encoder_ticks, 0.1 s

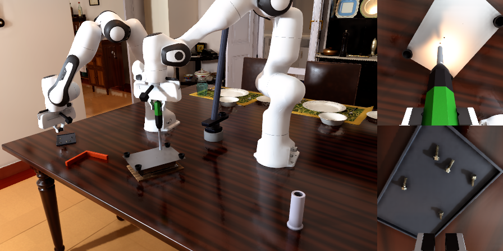R joints 6 30 -36 131 37 30 25, 489 -647 62, -1 1 -100, 99 10 -1, 9. L joints 33 -5 13 134 2 51 58, 398 2 271, 0 0 -100, 22 -97 0, 28. Camera 1250 854 632, -73 -59 -35, -63 78 -2
2113,2391,1641,3537,2464,2386,2328,9,2428,1987,2197,3575,2065,2627,2713,28

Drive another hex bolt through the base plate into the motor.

2103,2402,1654,3535,2479,2372,2320,10,2428,1987,2197,3574,2065,2628,2713,0
